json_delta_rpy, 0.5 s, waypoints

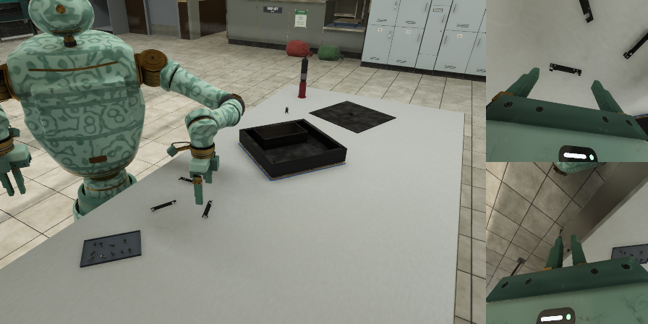R 400 -199 887, 0 0 -100, 0 100 0, 16. L 515 292 835, -1 -2 -100, -86 51 0, 101. Base. Camera 1327 91 1407, -80 32 -50, 37 93 0

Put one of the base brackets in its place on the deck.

{"right": {"position": {"x": 1.2, "y": 0.5, "z": -0.8}, "rotation": {"roll": -0.3, "pitch": 0.0, "yaw": 0.0}}, "left": {"position": {"x": 3.7, "y": 9.3, "z": -40.0}, "rotation": {"roll": -23.4, "pitch": 13.0, "yaw": -2.9}, "grip": 0.88}, "base": {"forward": 0.2, "left": -0.4, "turn_left": 0.0}}
